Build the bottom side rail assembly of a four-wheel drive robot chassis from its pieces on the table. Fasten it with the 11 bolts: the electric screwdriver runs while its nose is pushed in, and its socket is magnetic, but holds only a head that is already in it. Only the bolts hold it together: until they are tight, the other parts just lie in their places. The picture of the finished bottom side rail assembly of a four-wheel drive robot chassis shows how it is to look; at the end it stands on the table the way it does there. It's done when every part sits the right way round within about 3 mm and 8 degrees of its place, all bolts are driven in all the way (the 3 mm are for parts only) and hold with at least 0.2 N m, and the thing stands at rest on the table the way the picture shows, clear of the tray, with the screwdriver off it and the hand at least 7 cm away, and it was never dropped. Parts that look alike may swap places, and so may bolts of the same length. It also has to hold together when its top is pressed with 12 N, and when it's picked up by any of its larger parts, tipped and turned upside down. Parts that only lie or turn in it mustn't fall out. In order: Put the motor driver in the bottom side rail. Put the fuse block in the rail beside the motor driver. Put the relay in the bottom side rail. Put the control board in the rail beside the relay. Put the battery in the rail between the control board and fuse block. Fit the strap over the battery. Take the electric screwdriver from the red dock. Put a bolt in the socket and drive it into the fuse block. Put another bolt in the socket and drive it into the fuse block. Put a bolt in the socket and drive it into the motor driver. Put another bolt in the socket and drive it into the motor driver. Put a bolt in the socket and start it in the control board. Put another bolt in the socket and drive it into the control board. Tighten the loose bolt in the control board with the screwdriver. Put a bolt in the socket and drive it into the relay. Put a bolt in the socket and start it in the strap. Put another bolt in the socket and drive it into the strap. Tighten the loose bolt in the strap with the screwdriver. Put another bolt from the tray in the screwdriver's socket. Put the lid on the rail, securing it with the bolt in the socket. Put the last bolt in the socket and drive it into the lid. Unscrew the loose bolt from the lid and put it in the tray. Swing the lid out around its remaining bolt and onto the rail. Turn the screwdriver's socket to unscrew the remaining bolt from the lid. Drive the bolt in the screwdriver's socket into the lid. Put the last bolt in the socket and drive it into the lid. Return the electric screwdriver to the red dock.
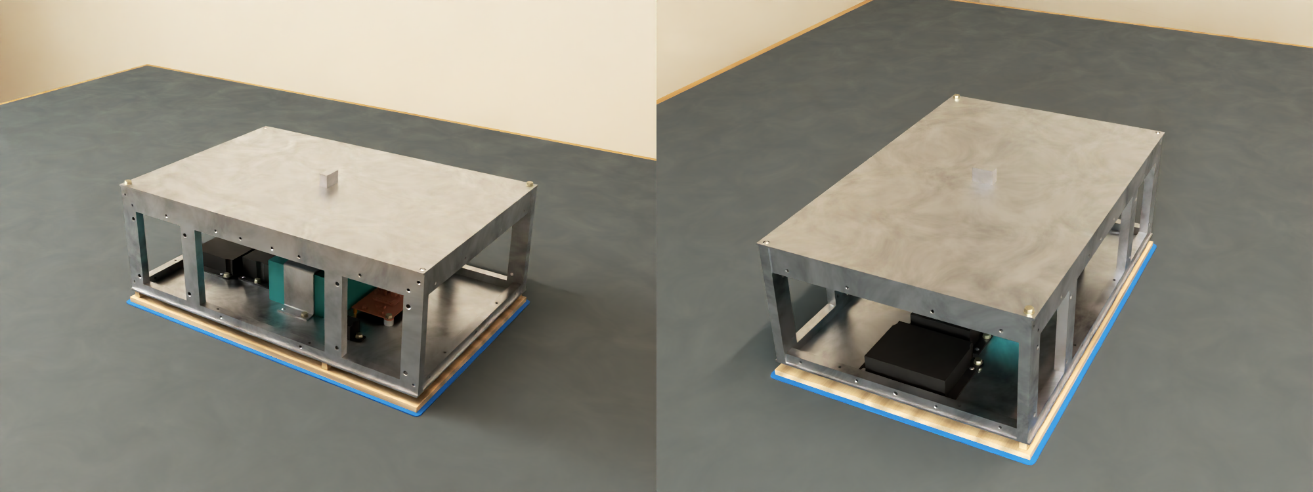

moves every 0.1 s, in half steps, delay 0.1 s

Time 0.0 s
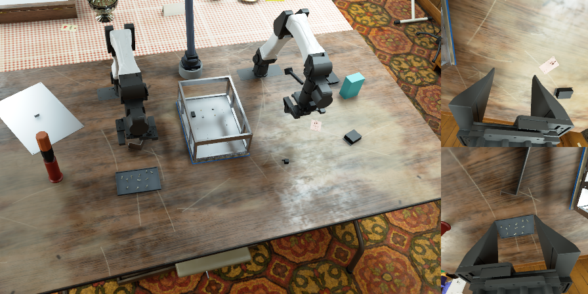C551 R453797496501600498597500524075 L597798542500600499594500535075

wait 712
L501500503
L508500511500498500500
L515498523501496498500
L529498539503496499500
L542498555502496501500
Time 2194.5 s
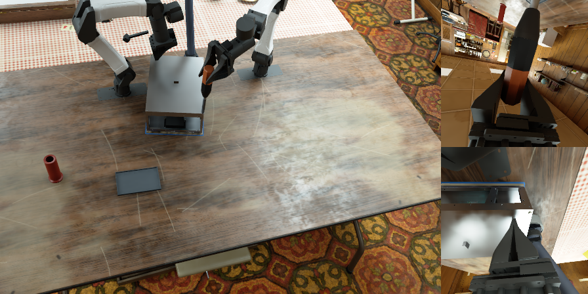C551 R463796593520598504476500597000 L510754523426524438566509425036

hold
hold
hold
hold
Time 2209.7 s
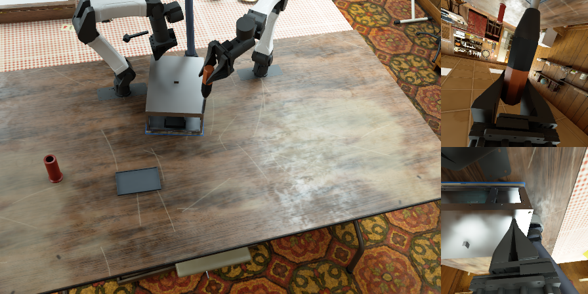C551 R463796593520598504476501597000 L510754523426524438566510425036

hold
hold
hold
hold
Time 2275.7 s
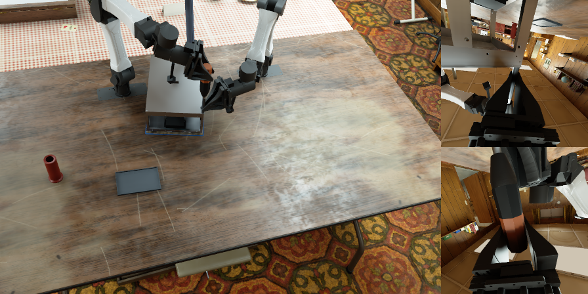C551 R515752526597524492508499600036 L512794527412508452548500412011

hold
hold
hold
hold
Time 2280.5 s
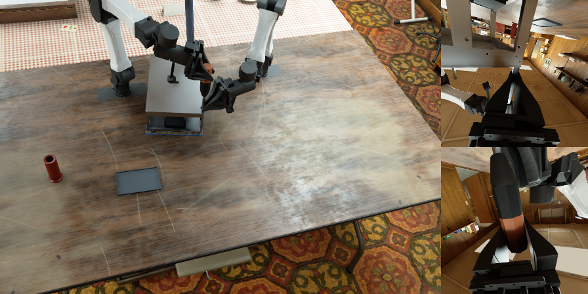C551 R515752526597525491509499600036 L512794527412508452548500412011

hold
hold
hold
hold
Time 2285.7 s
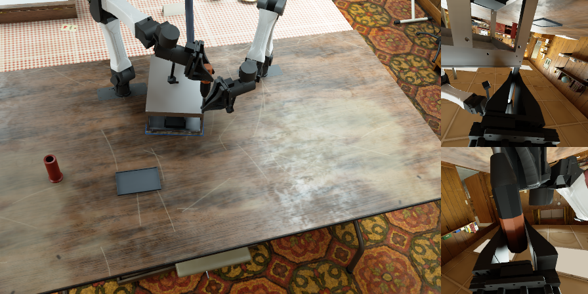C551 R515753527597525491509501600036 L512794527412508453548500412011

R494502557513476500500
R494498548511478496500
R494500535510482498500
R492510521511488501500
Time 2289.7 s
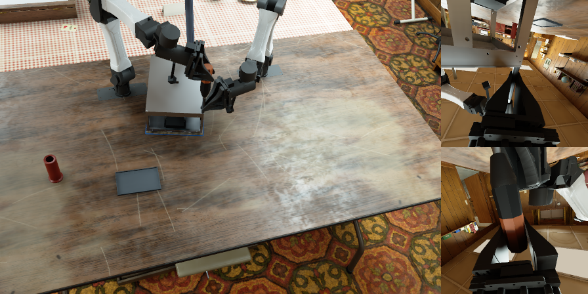C551 R515753527596525491509501600036 L512794527412508453548500412011

R483536565526480511500
R491516554520480505500
R494504539513482500500
R495496522508486497500
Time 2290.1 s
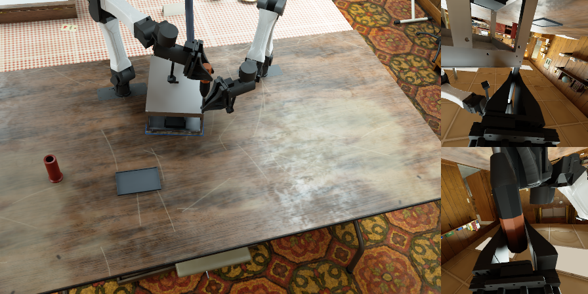C551 R515752526597523488512501599036 L512794527412508453547500412011

R496498504504492500500
R495506484503500504500
R491522469503508508500
R484540461504514513500
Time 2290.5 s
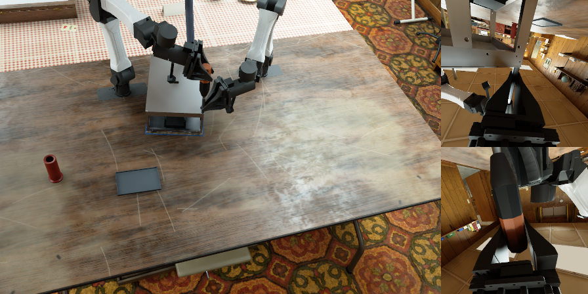C551 R514752525597523490511499599036 L512794527413508452548500412011

R479554458507520521500
R474566458509526527500
R475572461510528530500
R478568469510524530500
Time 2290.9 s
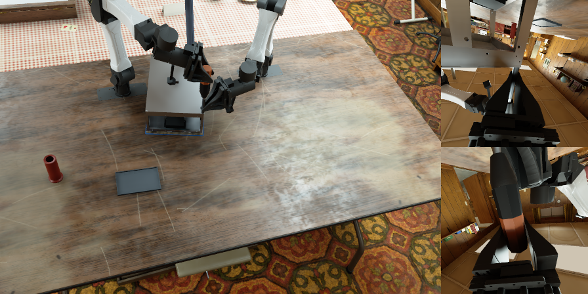C551 R515753525597524493508497600036 L512794527413508452548501413011

R483552480507518526500
R490534493504512518500
R496518507502504510500
R505502521499496502500
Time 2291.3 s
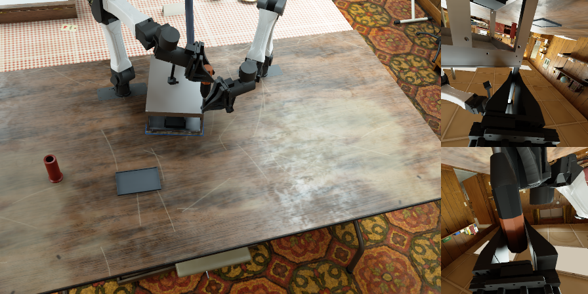C551 R515753525597525494507498600036 L512794527413508452548501413011

R508492533499488497500
R509486545500482496500
R506484546502480492500
R503480538501484489500
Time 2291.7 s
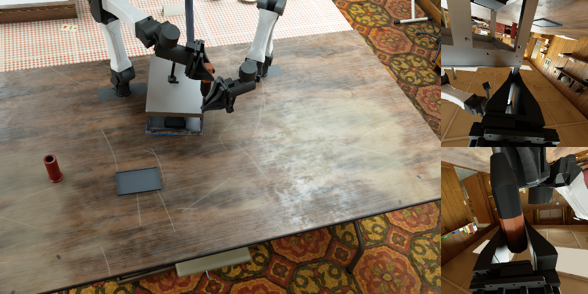C551 R516752526597525493508501600036 L512794527412508452548501412011

R501478525501486489500
R503478513498490490500
R504478502496492491500
R504474496493494492500
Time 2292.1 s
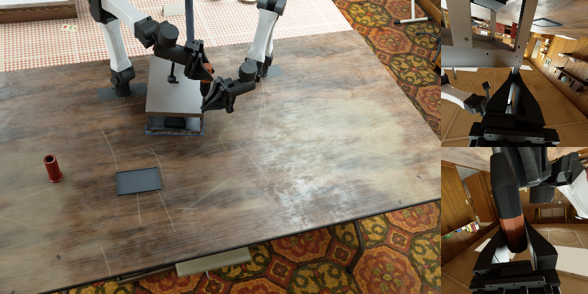C551 R515752526597524491510500600036 L512794527412508452548500412011

R506474492491496491500
hold
hold
hold
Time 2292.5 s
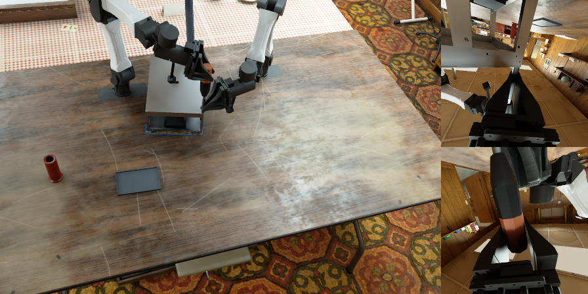C551 R515752526597524491509499600036 L512794527412508452548500412011

hold
hold
hold
hold
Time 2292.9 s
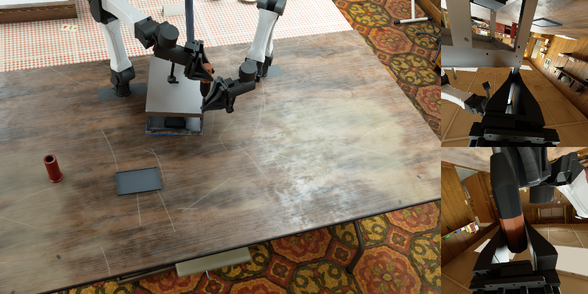C551 R515752526597524492509499600036 L512794527412508452548500412011

hold
hold
hold
hold
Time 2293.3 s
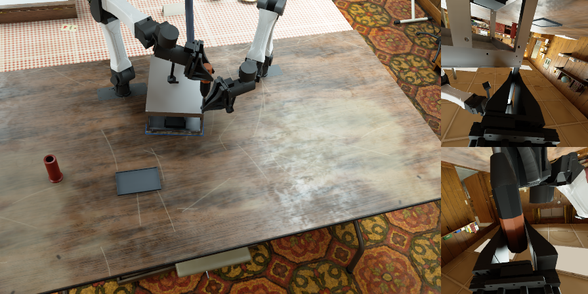C551 R515752526597524492509499600036 L512794527412508452548500412011

hold
hold
hold
hold
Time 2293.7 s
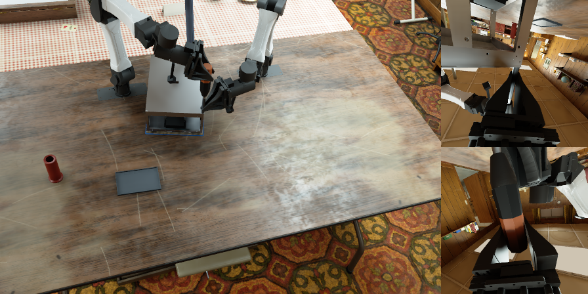C551 R515752526597524492509499600036 L512794527412508452548500412011

hold
hold
hold
hold
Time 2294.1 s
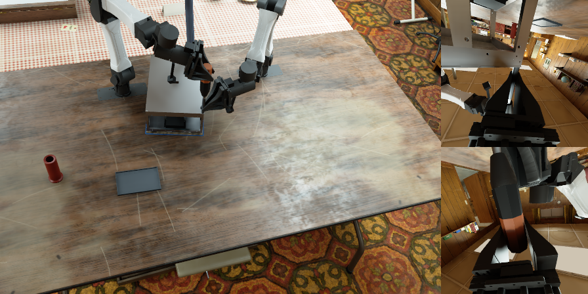C551 R515752526597524492509499600036 L512794527412508452548500412011

hold
hold
hold
hold
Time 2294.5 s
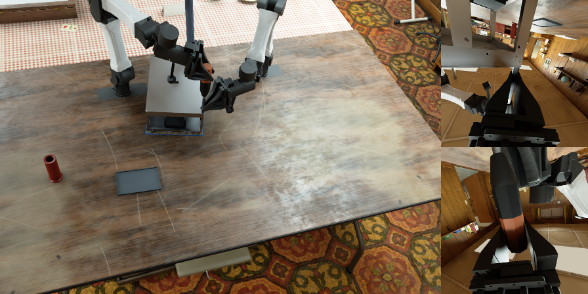C551 R515752526597524492509499600036 L512794527412508452548500412011

hold
hold
hold
hold
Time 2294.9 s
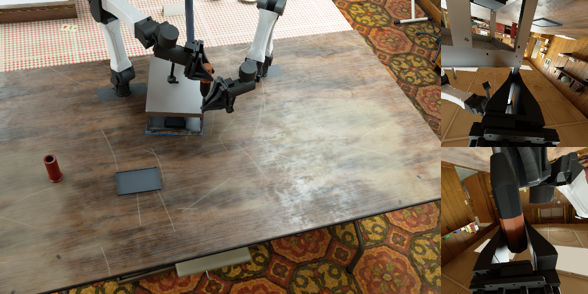C551 R515752526597524492509499600036 L512794527412508452548500412011

hold
hold
hold
hold
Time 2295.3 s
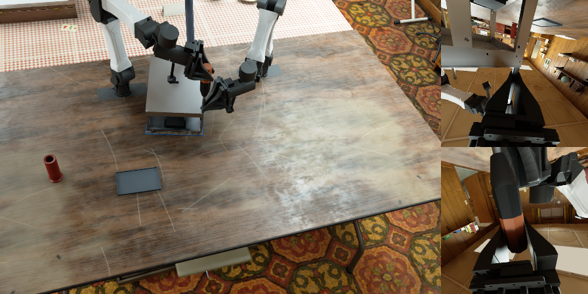C551 R515752526597524492509499600036 L512794527412508452548500412011

hold
hold
hold
hold
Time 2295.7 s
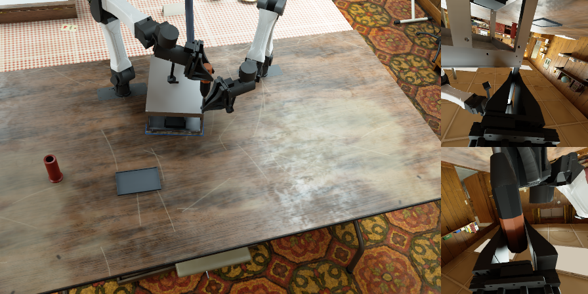C551 R515752526597524492509499600036 L512794527412508452548500412011

hold
hold
hold
hold
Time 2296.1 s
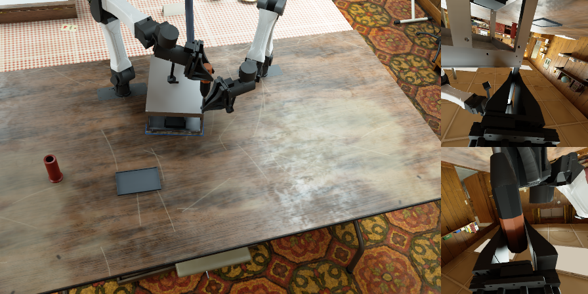C551 R515752526597524492509499600036 L512794527412508452548500412011

hold
hold
hold
hold
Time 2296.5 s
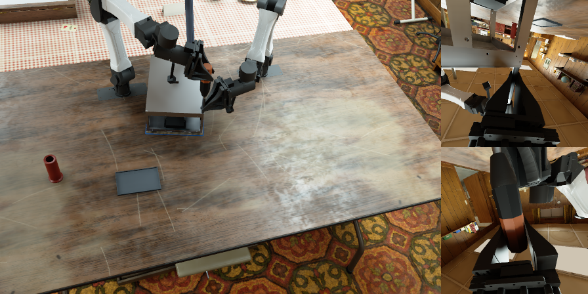C551 R515752526597524492509499600036 L512794527412508452548500412011

hold
hold
hold
hold
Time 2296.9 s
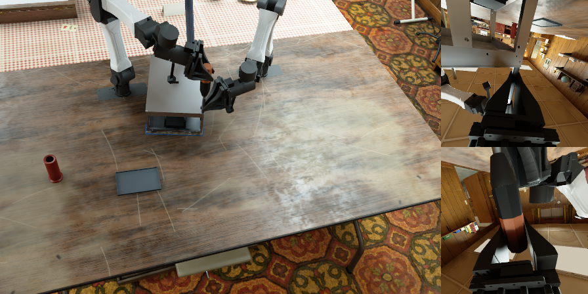C551 R515752526597524492509499600036 L512794527412508452548500412011

hold
hold
hold
hold
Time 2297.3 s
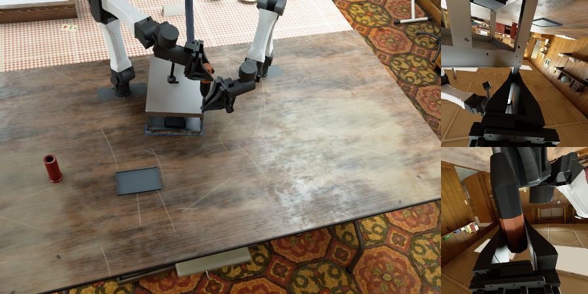C551 R515752526597524492509499600036 L512794527412508452548500412011

hold
hold
hold
hold
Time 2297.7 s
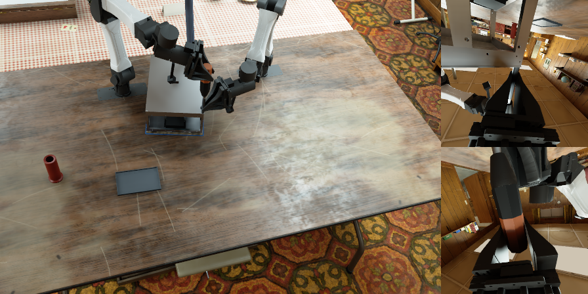C551 R515752526597524492509499600036 L512794527412508452548500412011

hold
hold
L500500500500500500495
hold
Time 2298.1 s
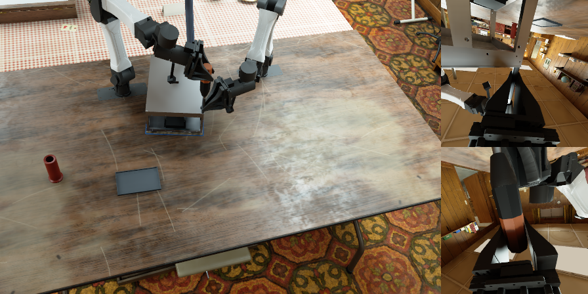C551 R515752526597524492509499600036 L512794527412508452548500412011

hold
hold
hold
hold
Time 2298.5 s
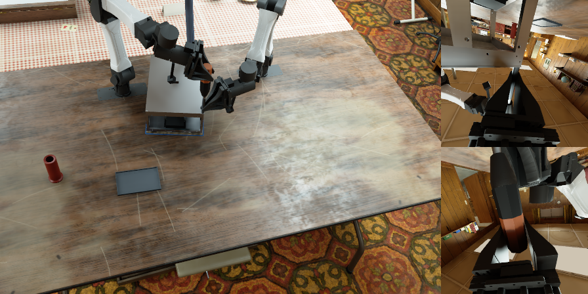C551 R515752526597524492509499600036 L512794527412508452548501412011

hold
hold
hold
hold
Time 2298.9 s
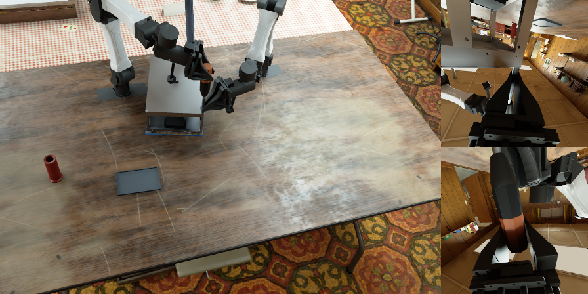C551 R515752526597524492509499600036 L512794527413508452548501412011

hold
hold
R507472495
R506466483488502489500
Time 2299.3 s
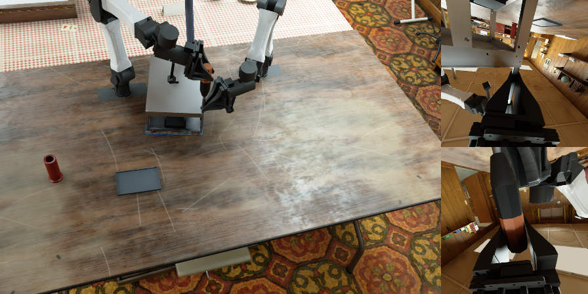C551 R515752526597524492508499600036 L512794527413508452548501412011

R508462471484506487500 L500498500
R513456466481508488500 L500498500500498500500
R516452468479506487500 L500498500
R520452488480500486500
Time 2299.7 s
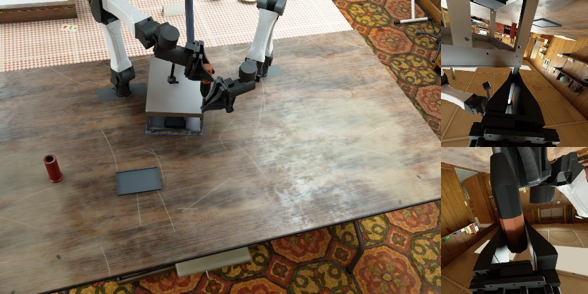C551 R515752525597525493508498600036 L512794527413508451549502413011

R521450511481492484500
R517454533486484484500 L501498498496498498500
R511460553492478485500
R505466561496474485500 L501498498498496499500
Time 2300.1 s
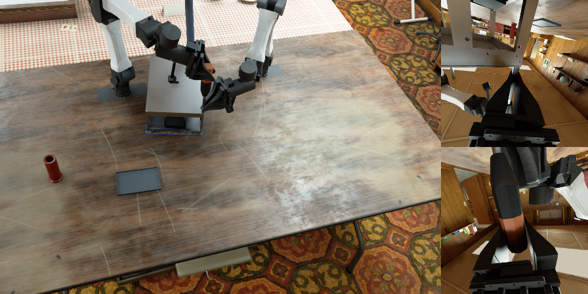C551 R516752526596526493507500600036 L512794527413508451549501413011

R502472562501472485500
R499478547503476486500
R496480530502482487500 L502498496502494501500
R495478506499490488500
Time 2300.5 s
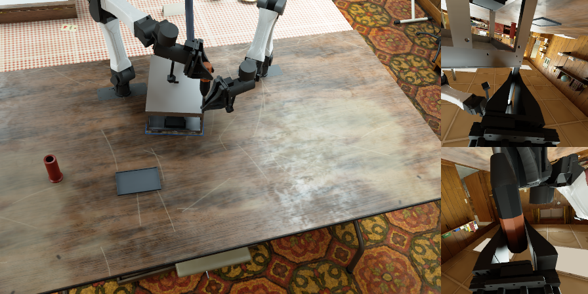C551 R514752527597524490510501600036 L512794527413508451549499413011

R495474484494498490500
R499468462488508489500 L500498500501498503500
R504462444482516491500 L502498501501496503500
R508456435478518491500
